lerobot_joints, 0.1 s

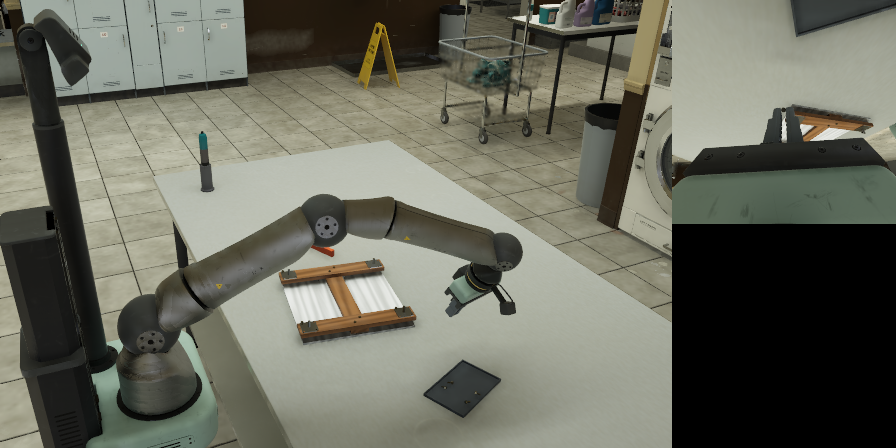R joints 7 56 -14 54 36 88 51, 681 -59 96, -12 47 -88, -97 -25 0, 6. Torso joints 405. Base. Camera -37 -1059 919, 35 82 -45, 92 -39 0
{"j1.pos": 7.5, "j2.pos": 56.4, "j3.pos": -14.1, "j4.pos": 54.0, "j5.pos": 36.1, "j6.pos": 88.2, "j7.pos": 51.4, "grip.pos": 6, "t1.pos": 404.5, "forward.pos": 0.0, "left.pos": 0.0, "turn_left.pos": 0.0}

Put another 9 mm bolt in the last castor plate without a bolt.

{"j1.pos": 0.8, "j2.pos": 55.3, "j3.pos": -14.7, "j4.pos": 53.9, "j5.pos": 28.2, "j6.pos": 87.1, "j7.pos": 43.6, "grip.pos": 0, "t1.pos": 404.6, "forward.pos": 0.0, "left.pos": 0.0, "turn_left.pos": 0.0}
